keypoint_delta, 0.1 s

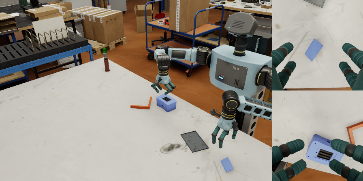R 121 762 1240, 0 100 1, -84 0 54, 35, tips 19 -26 110, 19 26 110, -19 26 110, -19 -25 110. L 371 792 847, 0 100 0, 82 0 58, 80, tips 18 48 131, 19 -48 131, -19 -47 131, -19 48 131. Base. Camera 929, -3 51 86, 100 6 0

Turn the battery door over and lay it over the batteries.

R500500501503500497496500502t500500500i500500500m500500499r500500500 L500500501503499502496499497t500500500i500500500m500500500r500500500 B507529500
